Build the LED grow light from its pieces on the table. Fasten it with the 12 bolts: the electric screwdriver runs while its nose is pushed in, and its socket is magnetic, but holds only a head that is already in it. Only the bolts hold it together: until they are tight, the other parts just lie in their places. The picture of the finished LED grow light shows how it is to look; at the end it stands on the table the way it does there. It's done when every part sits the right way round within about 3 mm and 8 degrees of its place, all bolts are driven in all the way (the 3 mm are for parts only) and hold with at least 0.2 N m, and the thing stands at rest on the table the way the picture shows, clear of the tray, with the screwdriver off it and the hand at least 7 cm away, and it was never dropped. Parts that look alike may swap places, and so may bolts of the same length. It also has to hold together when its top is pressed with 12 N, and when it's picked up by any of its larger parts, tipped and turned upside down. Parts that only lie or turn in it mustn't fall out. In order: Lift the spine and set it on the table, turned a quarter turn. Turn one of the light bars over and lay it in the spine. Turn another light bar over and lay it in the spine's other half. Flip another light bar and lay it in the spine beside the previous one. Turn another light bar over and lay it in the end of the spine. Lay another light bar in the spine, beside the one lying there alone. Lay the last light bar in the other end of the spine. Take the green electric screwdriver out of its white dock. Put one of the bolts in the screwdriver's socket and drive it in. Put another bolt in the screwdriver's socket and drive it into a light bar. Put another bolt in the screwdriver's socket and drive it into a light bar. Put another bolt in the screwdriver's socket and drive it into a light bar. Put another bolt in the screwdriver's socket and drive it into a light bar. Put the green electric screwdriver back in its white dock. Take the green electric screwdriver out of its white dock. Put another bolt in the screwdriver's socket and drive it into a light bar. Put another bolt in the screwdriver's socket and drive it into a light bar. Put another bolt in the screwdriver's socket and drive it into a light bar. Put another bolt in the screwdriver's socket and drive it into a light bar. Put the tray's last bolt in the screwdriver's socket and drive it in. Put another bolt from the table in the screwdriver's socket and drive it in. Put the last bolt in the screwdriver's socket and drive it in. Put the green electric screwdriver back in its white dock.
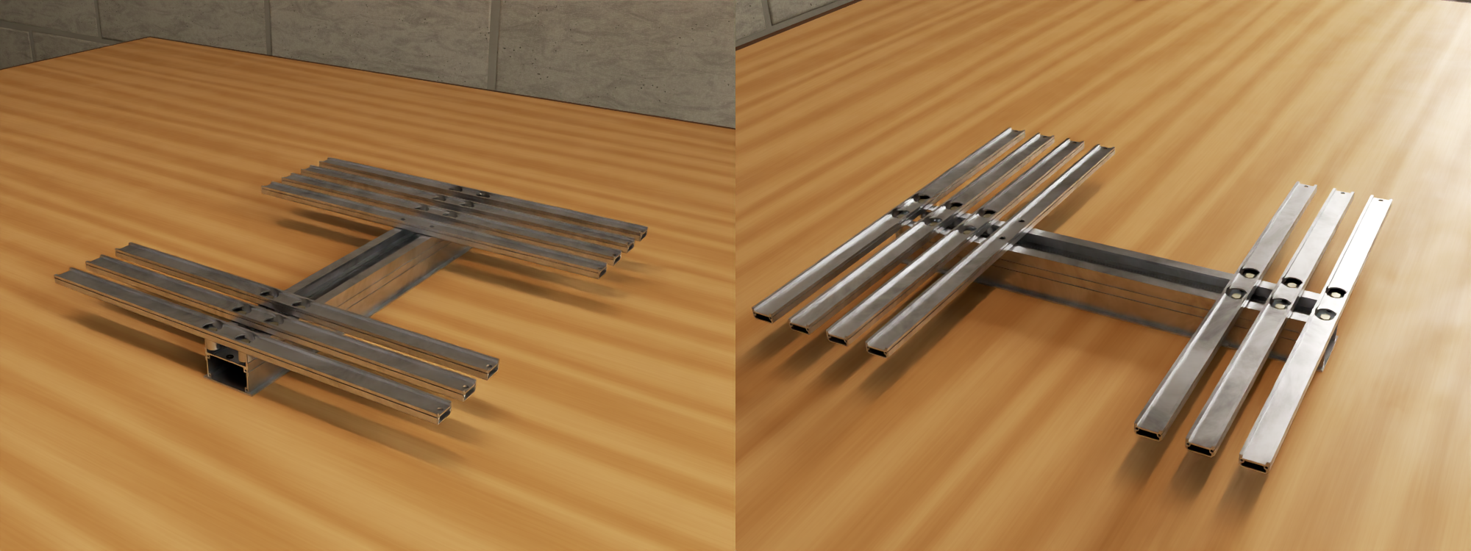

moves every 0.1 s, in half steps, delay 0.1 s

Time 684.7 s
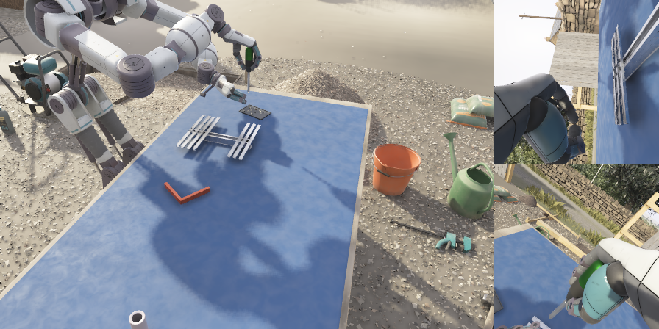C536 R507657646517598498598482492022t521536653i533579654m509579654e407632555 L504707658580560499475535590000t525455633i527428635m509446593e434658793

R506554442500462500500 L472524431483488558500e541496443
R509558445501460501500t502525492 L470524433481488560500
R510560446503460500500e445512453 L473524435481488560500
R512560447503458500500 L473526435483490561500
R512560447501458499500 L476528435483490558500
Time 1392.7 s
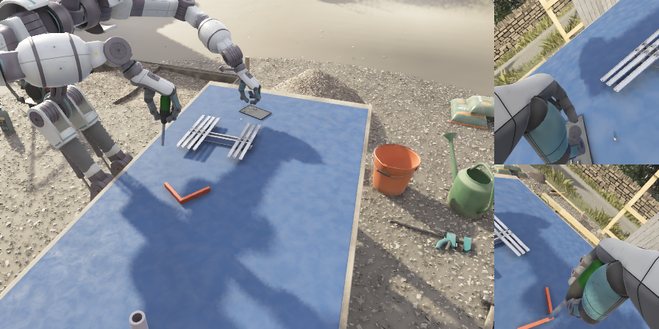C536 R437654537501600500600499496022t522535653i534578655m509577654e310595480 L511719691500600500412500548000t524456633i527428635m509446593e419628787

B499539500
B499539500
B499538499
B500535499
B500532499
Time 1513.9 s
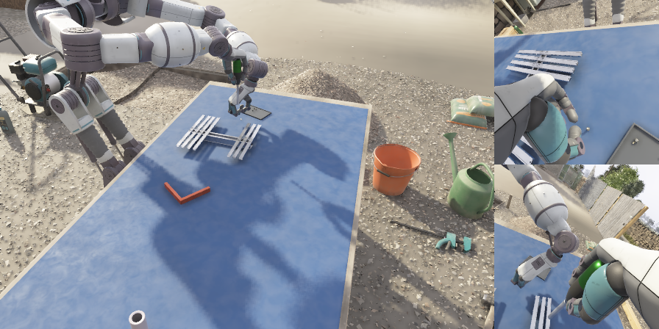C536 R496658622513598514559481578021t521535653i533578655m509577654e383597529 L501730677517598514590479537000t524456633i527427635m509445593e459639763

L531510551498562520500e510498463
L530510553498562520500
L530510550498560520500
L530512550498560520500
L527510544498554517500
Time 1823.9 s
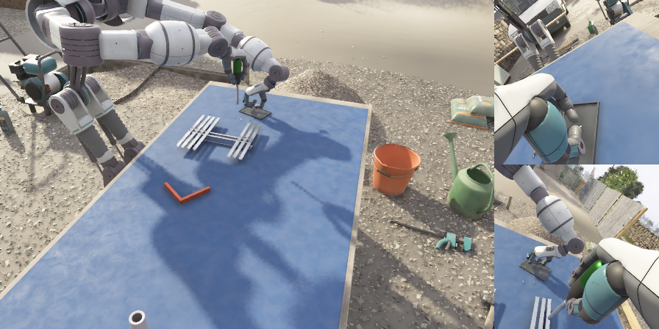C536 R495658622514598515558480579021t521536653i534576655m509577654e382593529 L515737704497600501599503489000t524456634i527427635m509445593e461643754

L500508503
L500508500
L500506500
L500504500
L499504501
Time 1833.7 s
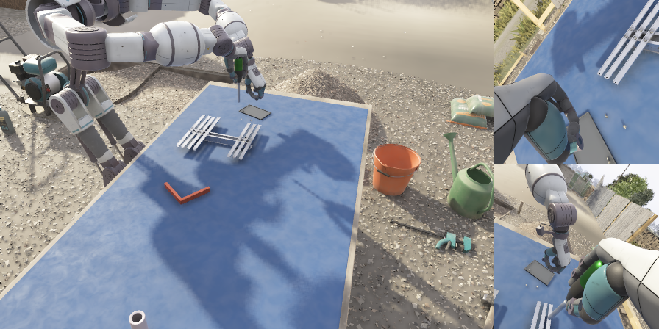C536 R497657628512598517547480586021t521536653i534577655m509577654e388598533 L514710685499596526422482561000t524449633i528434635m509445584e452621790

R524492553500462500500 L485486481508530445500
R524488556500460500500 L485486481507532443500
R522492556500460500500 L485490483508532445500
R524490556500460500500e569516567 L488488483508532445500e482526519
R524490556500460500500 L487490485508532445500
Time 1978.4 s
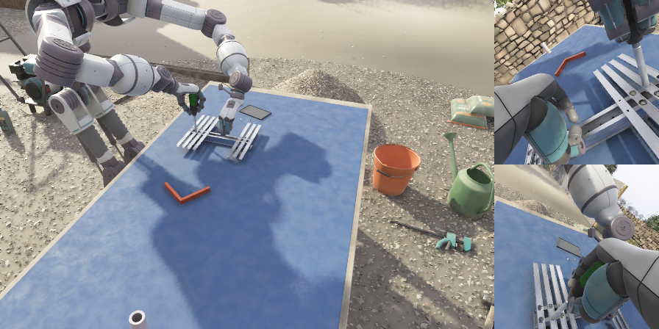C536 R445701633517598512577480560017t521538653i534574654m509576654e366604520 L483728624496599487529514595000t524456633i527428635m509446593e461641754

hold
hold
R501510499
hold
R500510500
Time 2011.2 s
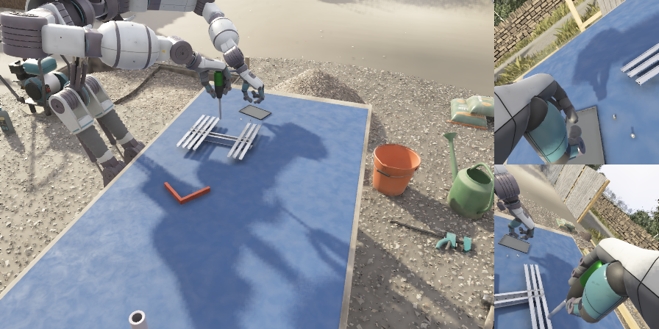C536 R478658588519598507582480553021t522536654i534577655m509578654e350583516 L513724692501600500403501525000t524456633i527427635m509446593e445629798

L489522473503440497500
R500498500 L486522474504442498500
L486520474503442497500e529540428
L486520474503440497500
L488522475501442499500
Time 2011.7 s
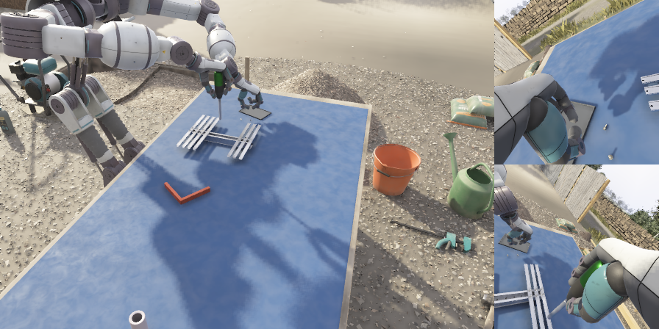C536 R478657588519598507582480553021t522536654i534577655m509578654e350583516 L511729686502600500404502474000t524456634i527427636m509446593e452639782

L487522476503446500500e522538424
L489516479503454500500
L492512482503464500500
L494510489503476500500
L497506494503486500500
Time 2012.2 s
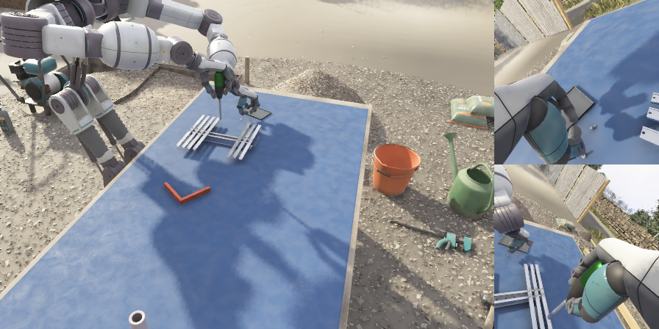C536 R478658588519598507582480553021t522536654i534577655m509578654e350583516 L508733681502600501422503438000t524456634i527427636m509446593e455647769

hold
hold
L499500501
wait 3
Rt502528490
hold
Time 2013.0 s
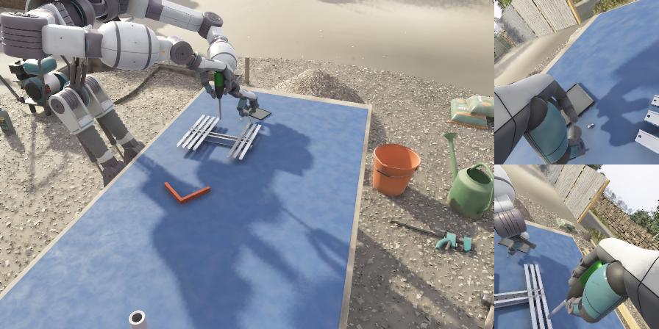C536 R478657588520598507582480553021t521536653i534577655m509578654e350583516 L508734681502600502424503435000t524456634i527427636m509446593e455647767

hold
Rt503529490
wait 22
Rt502529490
hold
hold
hold
hold
hold
Ri498485495
hold
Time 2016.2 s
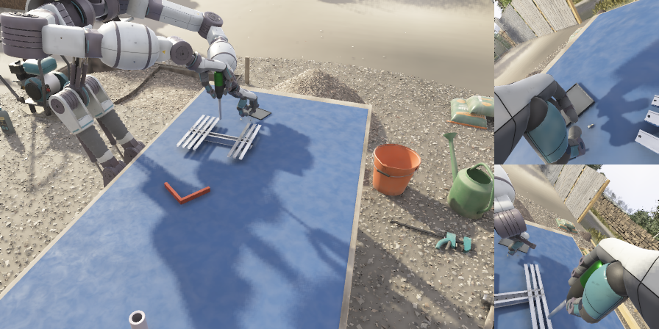C536 R478657588520598507582480553021t521536653i534577655m509578654e350583516 L508734681502600502424503435000t524456634i527427636m509446593e455647767

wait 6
Rt503528491
hold
hold
hold
hold
hold
Ri497486495
hold
hold
hold
hold
hold
Ri497485495
hold
hold
hold
hold
hold
L503502497
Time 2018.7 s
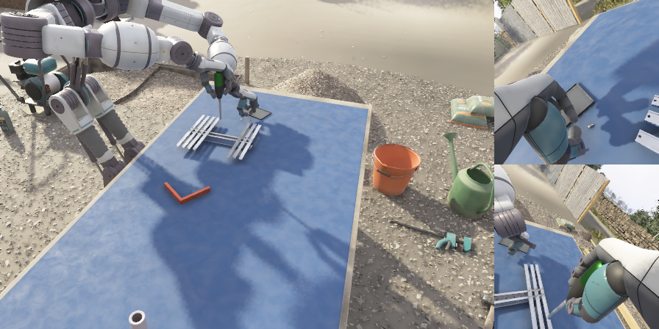C536 R478657588520598507582480553021t521536653i534577655m509578654e350583516 L508734681502600502424503435000t524456634i527427636m509446593e455647767

L504502496500498500500
L505504494
L505506491499498499500
L505508491
L507508493500498500500
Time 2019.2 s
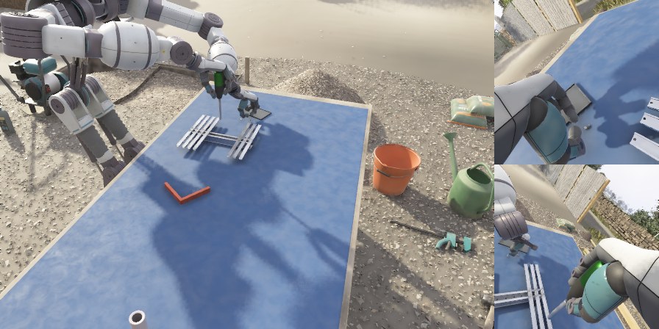C536 R478658588519598507582480553021t521536653i534577655m509578654e350583516 L509735679503600502425503434000t524456634i527427636m509446593e455649765

L507506493
L507506493500498500500
L505506494
L505508494
L505508494
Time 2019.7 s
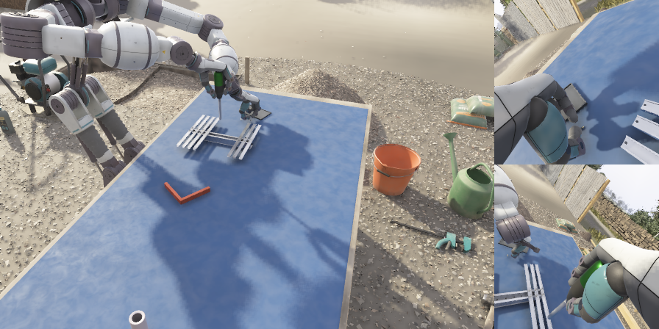C536 R478657588520598507582480553021t521536653i534577655m509578654e350583516 L511737677502600502426503433000t524456634i527427636m509446593e456650763

L504508496500498500500e504498490
L503508497
L501506499
L497506500
L499504501
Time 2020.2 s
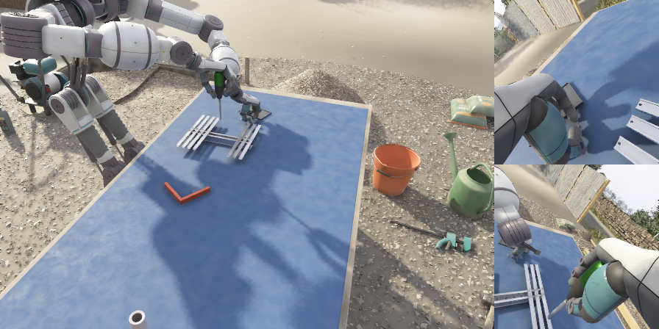C536 R478658588519598507582480553021t521536653i534577655m509578654e350583516 L511739677502600502427503432000t524456634i527427636m509446593e456650761

L499504501
L500504500
hold
L500502500
L500504500
hold
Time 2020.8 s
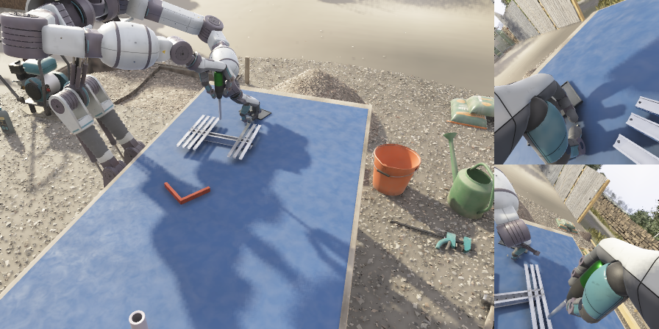C536 R478657588520598507582480553021t521536653i534577655m509578654e350583516 L511740677502600502426503432000t524456634i527427635m509446593e456651761

L500500500
hold
Li499500500
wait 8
L500502500
Lt500496500i500503500
Lt500495500i501505500
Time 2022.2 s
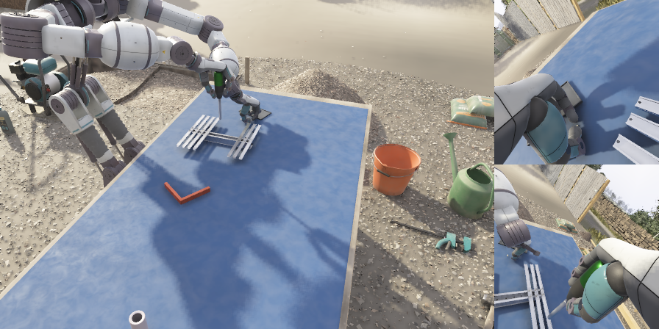C536 R478657588520598507582480553021t521536653i534577655m509578654e350583516 L511740676502600502426503432000t524456633i527428635m509446593e456651761

Lt500495500
Lt500496500i501505500
Lt500501500i499500500
Lt500500499i500501499m500500498
Lt500498499i500502499m500500496
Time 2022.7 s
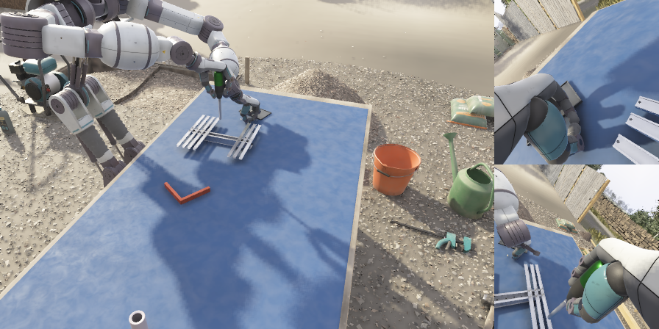C536 R478657588520598507582480553021t521536653i534577655m509578654e350583516 L511740676502600502426503432000t524451633i528433635m509446592e456651761

hold
Lm500500496
Lm500500497
Lm500500497
Rt504529491
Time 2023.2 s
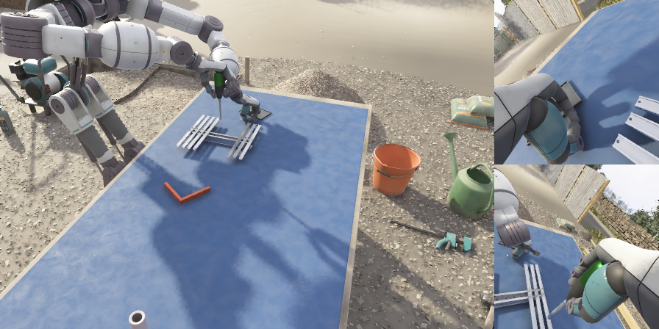C536 R478657588520598507582480553021t521536653i534577655m509578654e350583516 L511740676502600502426503432000t524450633i528434635m509446587e456651761

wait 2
Rt503528491
hold
Rm500488495
Rt503527491 Li500502499
Lt501498499i501503499m500499499
Lm500499498
hold
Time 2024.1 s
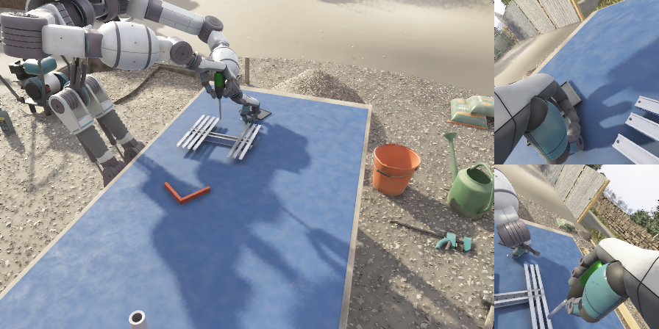C536 R478657588520598507582480553021t522536654i534577655m509578654e350583516 L511740676502600502426503432000t524450633i528434635m509445585e456651761

Ri497486495 L500498500t500497499
L500494500
L500492500
L499492501
Ri498485495 L499490501
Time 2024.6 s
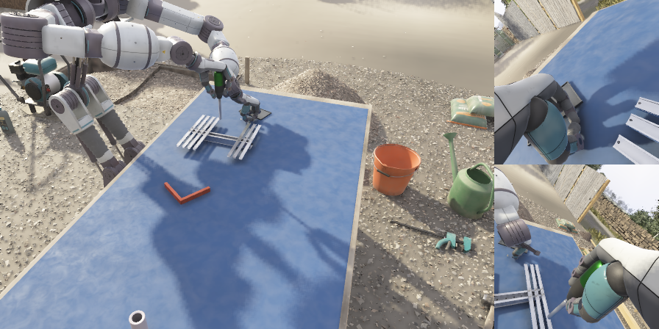C536 R478657588520598507582480553021t522536654i534578655m509578654e350583516 L511739677502600502426503432000t524450633i528434635m509445584e456650761

L500488500
L500488500
L500494500
hold
hold
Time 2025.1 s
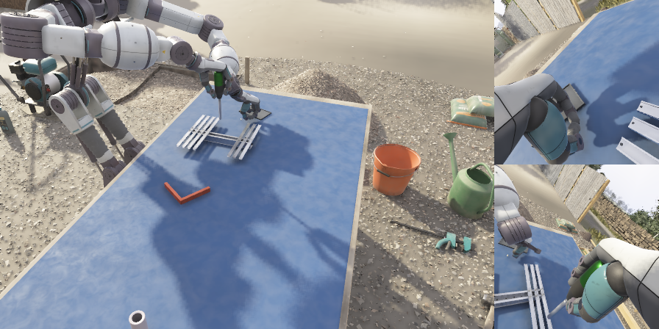C536 R478657588520598507582480553021t522536654i534577655m509578654e350583516 L511737677502600502426503432000t524450633i528434635m509445584e456650762

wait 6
L500502500
L500504500
L500508500
L500508500
L500510500
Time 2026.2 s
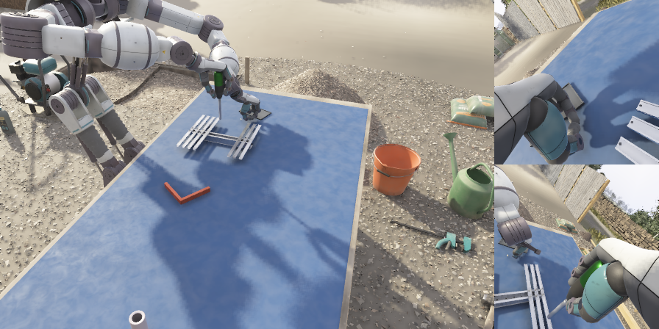C536 R478657588520598507582480553021t522536654i534577655m509578654e350583516 L511738677502600502426503432000t524450633i528434635m509445584e456650761

L500508500
L499506501
hold
hold
hold
hold
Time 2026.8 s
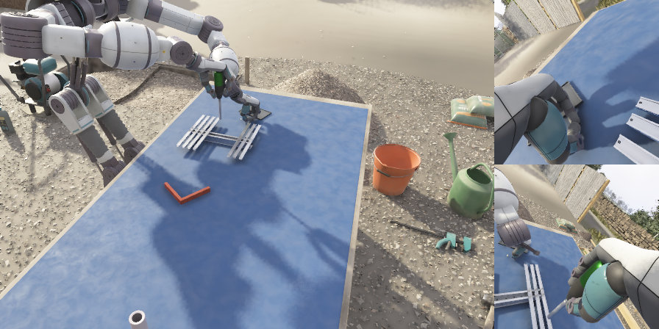C536 R478657588520598507582480553021t522536654i534577655m509578654e350583516 L511739677502600502426503432000t524450633i528434635m509445584e456651761

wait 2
L500500500
hold
Lt501498499i500502499
Lt500499500i500501500
Lt500501500i500499500
hold
Lt500502500i500498500
Lt500503500i500497500m500500502
